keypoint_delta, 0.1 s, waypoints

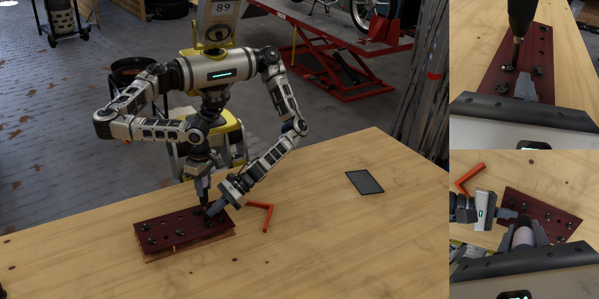R -63 842 1056, 7 100 -1, -51 2 -86, 34. L -43 976 1095, -74 55 -38, -46 0 89, 0. Base. Camera 1794, 0 55 84, 100 0 0

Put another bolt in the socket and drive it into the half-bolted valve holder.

R504494500478501473513499531 L500510503501507508505507500 B500500500
